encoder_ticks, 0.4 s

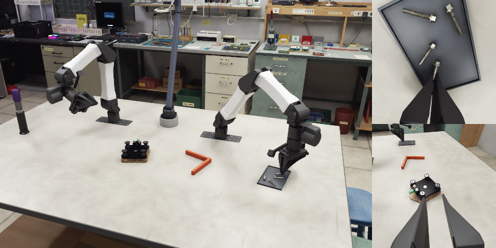R joints -21 -2 118 70 21 70, 340 -220 219, 30 89 -36, 95 -23 21, 27. L joints -57 35 83 63 90 80, 319 618 18, 0 0 -100, -68 -74 0, 4. Camera 1578 656 777, -86 -30 -41, -33 94 -1
1811,2028,3392,2841,2287,2850,27,1400,2443,2988,2764,3071,2963,4

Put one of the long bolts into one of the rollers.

1911,2059,3325,2796,2368,2778,24,1427,2408,2971,2796,3029,2979,0
